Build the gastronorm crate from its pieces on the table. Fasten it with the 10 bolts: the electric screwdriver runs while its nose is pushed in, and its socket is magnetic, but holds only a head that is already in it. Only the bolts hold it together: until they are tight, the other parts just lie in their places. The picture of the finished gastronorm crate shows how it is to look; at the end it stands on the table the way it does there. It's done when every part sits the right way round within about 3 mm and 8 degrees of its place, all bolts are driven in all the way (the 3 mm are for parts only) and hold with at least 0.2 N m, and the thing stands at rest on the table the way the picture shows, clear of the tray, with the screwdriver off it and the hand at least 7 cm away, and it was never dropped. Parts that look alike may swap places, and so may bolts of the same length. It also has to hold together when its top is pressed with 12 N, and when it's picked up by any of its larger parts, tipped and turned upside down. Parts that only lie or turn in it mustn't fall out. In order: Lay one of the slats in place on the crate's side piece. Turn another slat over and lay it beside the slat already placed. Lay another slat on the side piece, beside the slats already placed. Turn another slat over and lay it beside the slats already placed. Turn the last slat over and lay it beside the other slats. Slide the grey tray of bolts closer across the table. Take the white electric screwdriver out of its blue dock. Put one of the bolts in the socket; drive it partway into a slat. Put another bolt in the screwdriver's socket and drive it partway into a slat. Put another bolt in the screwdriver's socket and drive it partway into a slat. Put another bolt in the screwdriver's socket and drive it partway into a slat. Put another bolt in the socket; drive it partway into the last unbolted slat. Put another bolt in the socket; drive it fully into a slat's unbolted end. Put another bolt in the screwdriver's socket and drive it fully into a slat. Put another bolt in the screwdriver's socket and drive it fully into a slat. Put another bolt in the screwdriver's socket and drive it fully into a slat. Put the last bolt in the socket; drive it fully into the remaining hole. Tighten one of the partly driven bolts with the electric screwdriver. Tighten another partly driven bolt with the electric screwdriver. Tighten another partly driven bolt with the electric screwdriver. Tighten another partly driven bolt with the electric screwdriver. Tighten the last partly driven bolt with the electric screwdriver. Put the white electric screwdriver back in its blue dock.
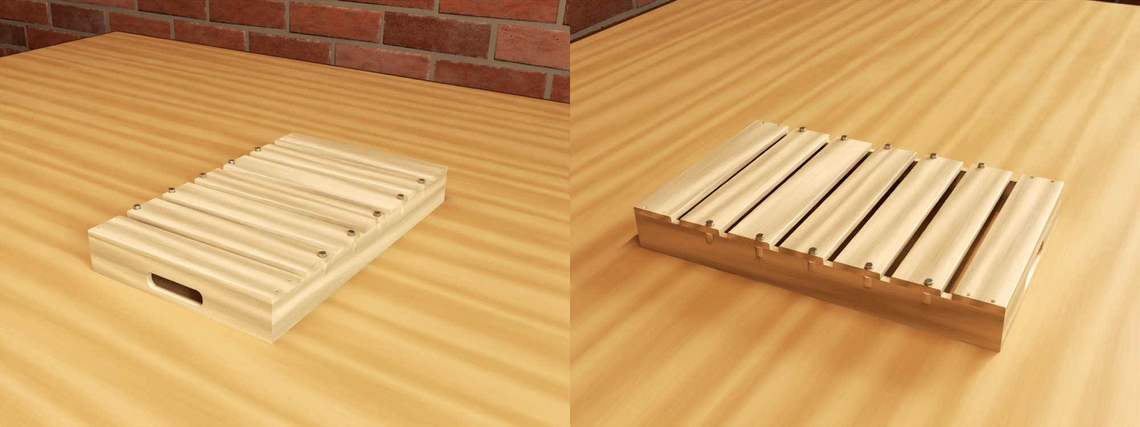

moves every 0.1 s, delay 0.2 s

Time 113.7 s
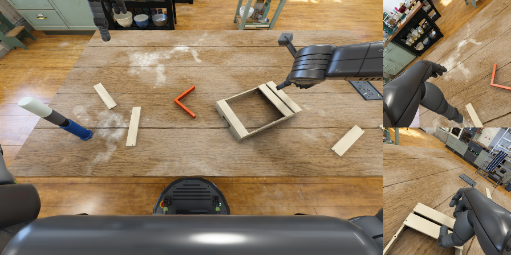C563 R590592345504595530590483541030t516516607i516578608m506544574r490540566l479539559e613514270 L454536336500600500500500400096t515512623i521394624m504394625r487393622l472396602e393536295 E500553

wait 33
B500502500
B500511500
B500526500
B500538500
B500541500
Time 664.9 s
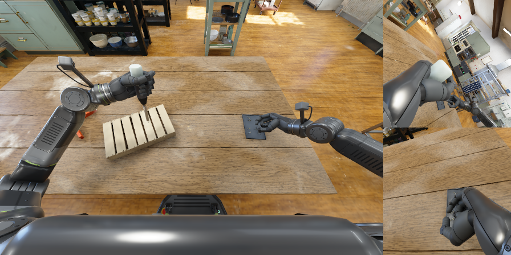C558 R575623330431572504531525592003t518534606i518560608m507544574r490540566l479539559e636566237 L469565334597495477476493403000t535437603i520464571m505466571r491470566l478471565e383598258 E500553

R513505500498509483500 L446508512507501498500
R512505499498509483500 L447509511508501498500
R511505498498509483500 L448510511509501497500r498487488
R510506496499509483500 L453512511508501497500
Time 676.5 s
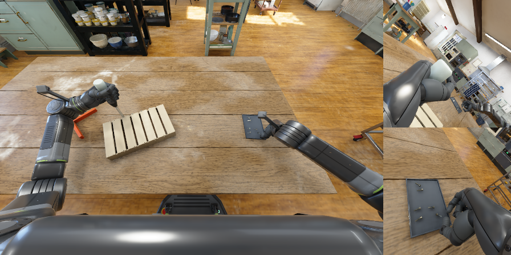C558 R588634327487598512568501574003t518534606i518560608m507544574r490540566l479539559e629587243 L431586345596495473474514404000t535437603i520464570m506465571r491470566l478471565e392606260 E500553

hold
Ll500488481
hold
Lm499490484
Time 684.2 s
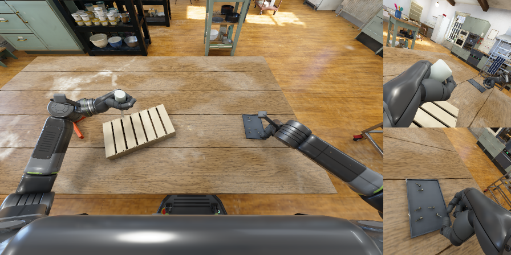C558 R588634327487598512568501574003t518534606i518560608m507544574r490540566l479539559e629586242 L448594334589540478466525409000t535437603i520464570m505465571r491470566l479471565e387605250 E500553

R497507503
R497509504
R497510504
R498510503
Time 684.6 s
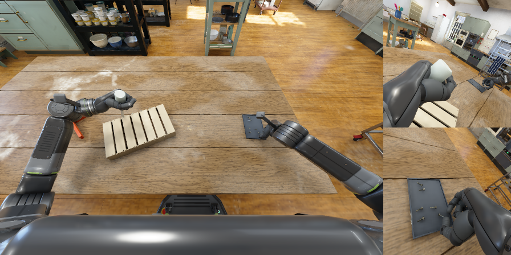C558 R587637328487598511568501574003t518534606i518560608m507544574r490540566l479539559e627589243 L448594334589540478466525409000t535437603i520464570m505465571r491470566l479471565e387605250 E500553

R499509501 L500499499l499488482
R499507500
R500504500e500499501
Lr498487487
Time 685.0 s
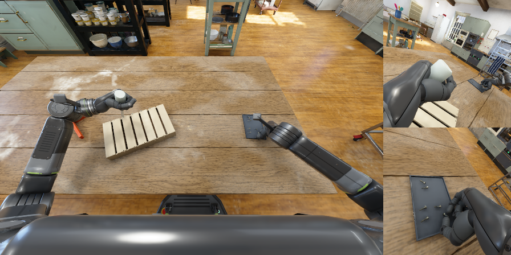C558 R586640329487598512568500574003t518534606i518560608m507544574r490540566l479539559e626592243 L448594334589540478466525409000t535437603i520464570m505465571r491470566l479471565e387605250 E500553

R500502500
hold
Ri499501501 Lm501490484
hold
Rt499499501
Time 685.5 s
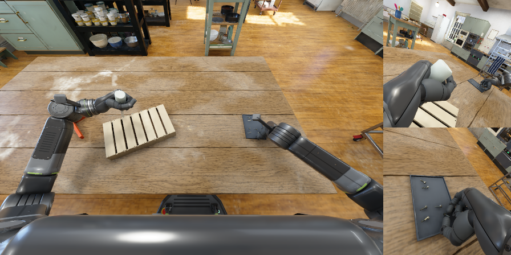C558 R585639326487598512568500573002t517534606i518559607m507544574r490540566l479539559e625590240 L447593332589540477466525409000t535437603i520464570m506465571r491470566l479471565e386604248 E500553

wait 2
Rt500501500i500499500 Lm500490484
Rt501503499i501497499m500500498r500500498l500500499 Lr498487488l498488482
Rt501506498i501495498m500500497r500500497l501500497
Rm500500497
R501502499i500496499m500500497r500500497
Rt500503499m500500497r500500497l500500498
Rt500503499i500498499m500500497l500500498 Ll499488482
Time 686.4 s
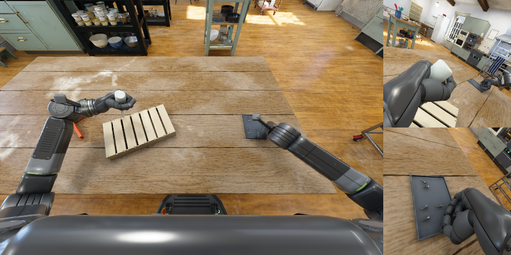C558 R586641329487598512568501574000t518539604i519555606m507544570r490540563l479540557e626591244 L448595334589540478466525409000t535437603i520464570m506465571r491470566l478471565e387605250 E500553

Ri501497499m500500497r500500497l500500498
Rt500503499m500500497l500501498 Li502490486
Rm500500497r500501497l500501498
R500502499t499504499i500497499m500500497l500501498
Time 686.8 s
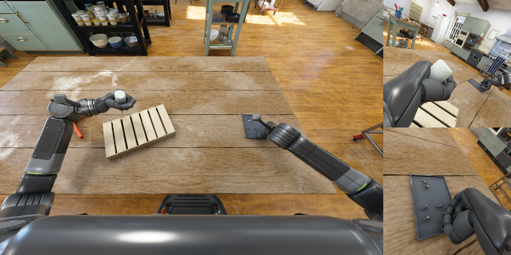C558 R585640326487598512568501573000t519540604i520554606m507544567r490540560l479540554e625590240 L447593332589540477466525409000t535437603i520464570m506465571r491470566l478471565e386604248 E500553

Rr500501498l500501498 Lm499490484
Rm500501498 Lr499487488
Rt500501500i500499500m500501500r499501499 Ll500488481
Rm500501501r499501501l500500501
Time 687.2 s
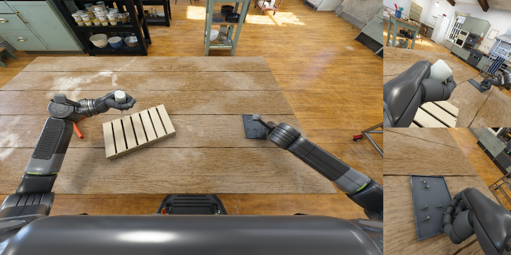C558 R585640326487598512568500573000t518541604i519554606m507544564r490541557l478541552e625590240 L447593332589540477466525409000t535437603i520464570m505465571r491470566l478471565e386604248 E500553

Rm500500503
Rr500500502l501499502
Lm500490484
Rm500500501
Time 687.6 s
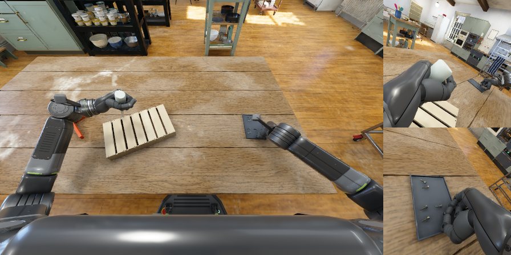C558 R585640326487598512568500573000t518540604i519554606m507544566r490542559l479541553e625590240 L447593332589540477466525409000t535437603i520464570m505465571r491470566l479471565e386604248 E500553

Li501490486
hold
hold
Lr498487488l499488482
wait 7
Lm501490484
hold
hold
hold
hold
hold
Lm500490484
hold
hold
hold
hold
hold
hold
Lm499490484
R501501499 L504496500500501500500
R501499499 L509491498500502498500
R500494499i500498500 L518484496500504495500
R499487499500499501500t500502500 L526478493499507492500
R497481499500497504500t500503499i500497499 L533472492498509490500l498488482
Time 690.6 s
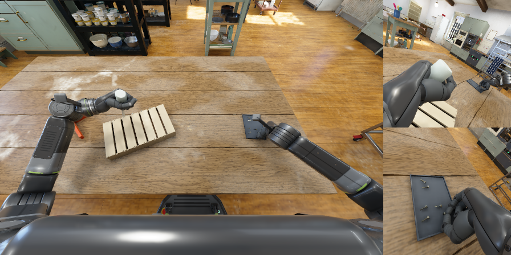C558 R585639326487598512568501573000t518540605i519554607m507544566r490542559l479540554e625590240 L450591331589538476465525410000t535437603i520464570m505465571r491470566l479471565e387605249 E500553

R494479500500495507500t501504498i501497498m500500499r500500499l500500499 L538468491497510489500m500490484
R490481499501492510500t501505498i501496498m500500498r500501498l500501499 L541467491496510488500
R487482499501490513500i501495498l500501498 L544468491494510489500l499488482
R485483499501489516500m500501498r500501498 L545470491492510490500
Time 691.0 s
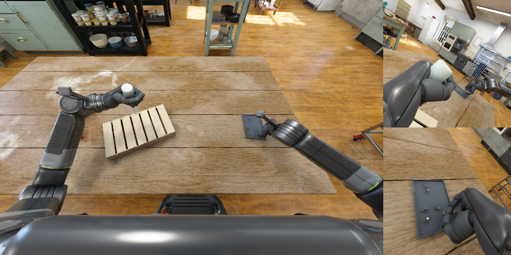C558 R584634329480597511564505577000t518541605i519553607m507544566r490542559l479540553e629586243 L464581330590523463458528414000t535437603i520464570m505465571r491470566l478471565e395609259 E500553

R483483500501490517500i501495497 L545471491490510491500
R482484500501490517500m500500498l500500499 L545472491489509493500
R482484500501490517500m500500499 L545473491488508494500
R482485499502491518500 L546475491487506495500
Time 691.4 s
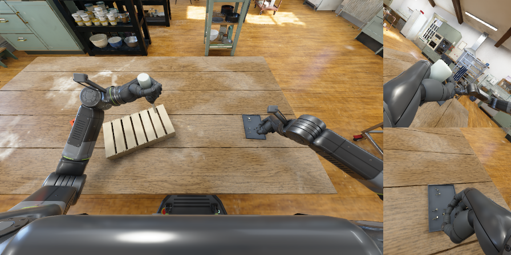C558 R576627329458590508550516585000t519541606i519553607m507545564r490543557l479541552e633577240 L483568326586504449449524417000t535437603i520464570m505465571r491470566l478471565e403611269 E500553

R482484498502492518500r500501499 L547476492487505495500i502490486
R481485497502493518500 L548476491488503495500m501490484e520498520
R481486498503493518500 L548477491489500495500
R482486497503493519500 L547477489492498495500l500488482
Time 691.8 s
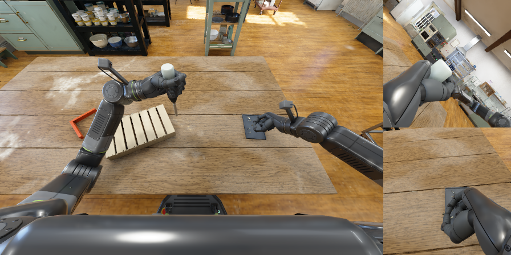C558 R568620328436577503533524591000t519541606i520553607m507545563r490543556l478541551e635572238 L502557322580487441443513419000t535437603i520464570m505465570r491470566l478471565e413611278 E500553

R483485497504494519500 L546476489495497494500
R483486497504494519500 L546475489499495492500
R482487496504494518500e498507496 L546475491502494491500m500490485
R483488496504495518500 L544475491504493491500e530494518
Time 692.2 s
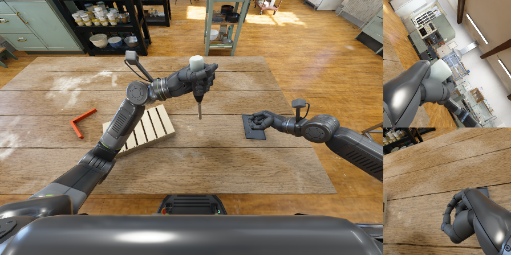C558 R560614327418558500518526595000t519541606i520553607m507545563r490543556l478541551e635570237 L522548318579474445445509417000t535437603i520464570m506466570r491470566l479471565e424611284 E500553

R484490495504495518500 L539476492504493491500e524489520
R485492494505494519500 L529482494504494493500
R485491493505494519500 L519487496504496495500m499489486
R487492493505494518500 L509493498
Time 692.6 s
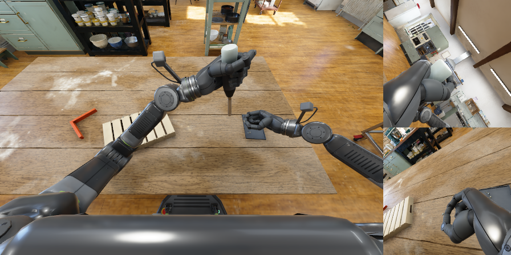C558 R553609326407535496505523597000t519541606i520553607m507545563r490543556l478541551e631581233 L539538314579466449453520414000t535437603i520464570m506466569r491470566l479471565e435608291 E500553

R488493493505493518500 Li501490486l499488482
R489494493505493518500 L499499501500499500500
R489495493505493518500 Lm500489487
R490494493505493517500
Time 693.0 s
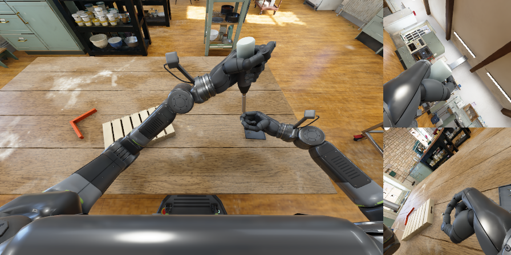C558 R548605323401511489491515598000t519541606i520553607m507545563r490543556l478541551e620600229 L543536313579464451456523413000t535437603i520464570m505466570r491470566l479471565e438608291 E500553

R490494493505493517500
R491493493504494515500t501505497
R492493494503495512500
R495492497502496508500 L499498499501500500500
